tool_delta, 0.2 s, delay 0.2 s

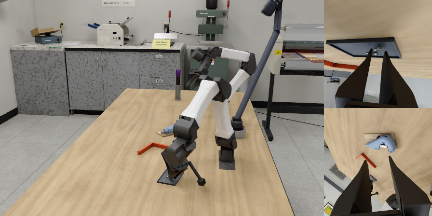R 161 482 1965, -46 79 -41, 76 59 28, 33. L 43 671 1224, -40 77 49, -77 0 -64, 19. Camera 693, 0 30 95, 100 0 0

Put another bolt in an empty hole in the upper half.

R500500500500500500501 L503500504500500500500
